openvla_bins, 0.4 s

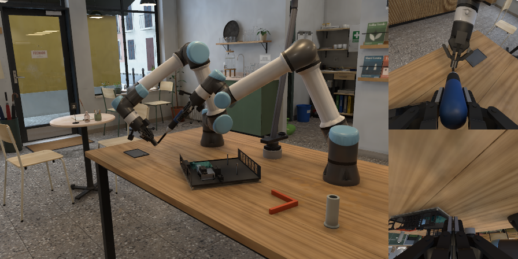R -215 64 1783, 67 74 4, 19 -22 96, 2. L -67 -67 1725, -66 69 28, 2 -36 93, 32. Camera 567, -3 -97 -22

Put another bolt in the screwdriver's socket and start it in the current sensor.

128 129 128 128 128 128 49 128 128 128 128 128 128 0
